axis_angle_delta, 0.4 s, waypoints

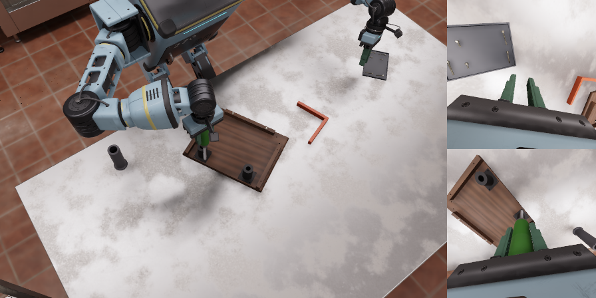R 472 -216 955, -1 0 -100, -1 -100 0, 33. L 487 527 828, 25 -27 -93, 27 -90 33, 24. Base. Camera 986 -524 1961, -39 29 -88, 59 81 1

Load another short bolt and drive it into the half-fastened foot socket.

right position: -0.1 0.1 0.0; rotation: 0.65 0.02 0.76 0.2; gripper: 0.0
left position: 0.1 9.3 -1.0; rotation: 0.35 0.55 0.76 27.8; gripper: 2.6
base: 0.0 0.0 0.0
